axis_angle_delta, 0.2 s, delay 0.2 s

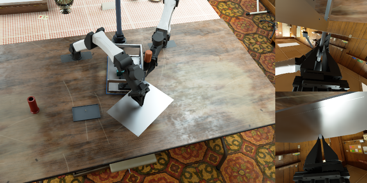R 608 -42 897, 61 40 -69, -56 83 -2, 7. L 442 29 926, 74 -62 -26, 65 76 -1, 17. Camera 1401 -410 2071, -58 25 -78, 29 95 9

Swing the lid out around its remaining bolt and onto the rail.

right position: 0.0 0.0 0.0; gripper: 0.0
left position: -0.1 -0.1 0.1; rotation: -0.02 -0.03 -1.00 6.9
